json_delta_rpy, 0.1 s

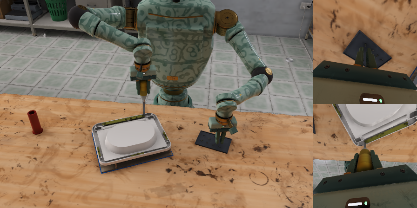R 398 -114 191, 0 0 -100, 26 -97 0, 33. L 513 238 34, 0 1 -100, 18 -98 -1, 10. Base. Camera 1470 75 937, -79 -10 -60, -12 99 0

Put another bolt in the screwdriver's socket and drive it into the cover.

{"right": {"grip": 0.00}, "left": {"rotation": {"roll": 0.0, "pitch": 0.0, "yaw": 0.2}}}
